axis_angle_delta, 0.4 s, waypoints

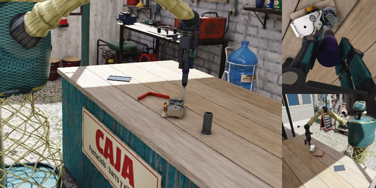R 821 -374 236, 0 0 -100, 89 46 0, 35. Base. Camera -15 -1999 643, 33 89 -30, 94 -33 6

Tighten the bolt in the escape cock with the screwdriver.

position: 0.0 0.1 -0.7; gripper: 2.5
base: 0.0 0.0 0.0
